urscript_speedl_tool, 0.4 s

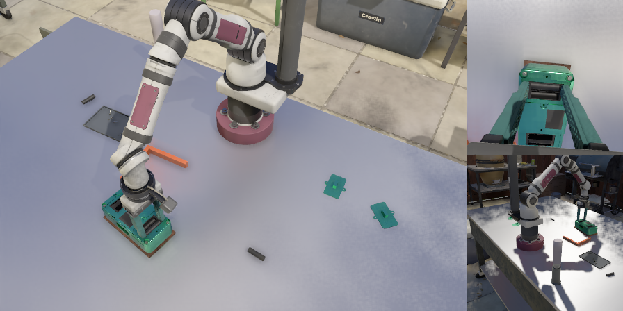R -201 868 514, 0 100 1, -65 1 -76, 48. Camera 936, -1 77 64, 100 1 0

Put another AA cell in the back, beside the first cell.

speedl(in_tool([-0.020, -0.009, -0.060, 0.00, 0.00, 0.00]), a=5)
rq_move(103)
